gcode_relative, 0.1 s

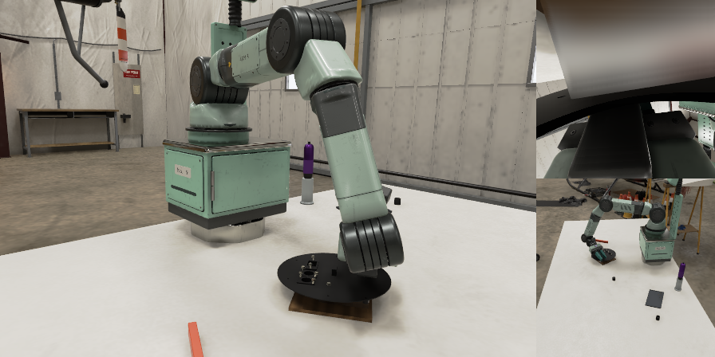R 405 32 819, -52 75 -41, -82 -57 0, 28. Camera 806 -572 1091, -74 65 -19, 66 75 2

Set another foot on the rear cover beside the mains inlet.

G91 G1 X0.1 Y0.0 Z3.0
